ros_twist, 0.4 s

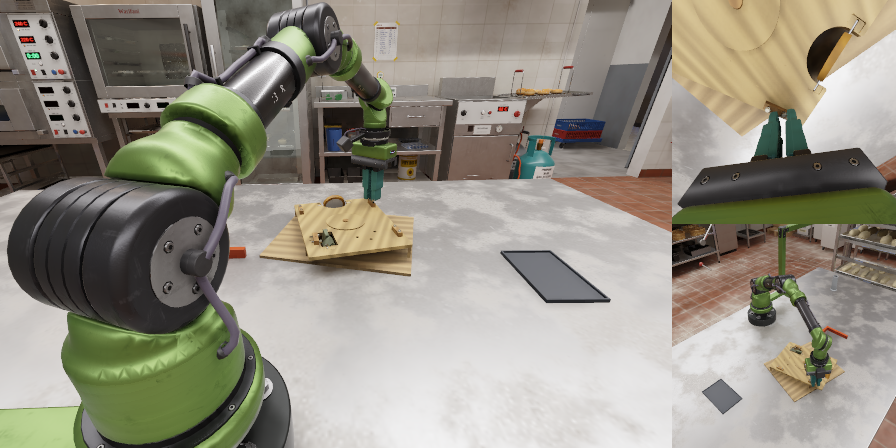R 536 -230 57, 0 0 -100, 67 74 0, 11. Camera -174 -122 314, 90 -2 -43, -3 -100 -1

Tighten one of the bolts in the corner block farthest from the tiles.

twist: {linear: {x: 0.003, y: 0.010, z: -0.001}, angular: {x: -0.02, y: 0.01, z: 1.48}}
gripper: {position: 0.011}
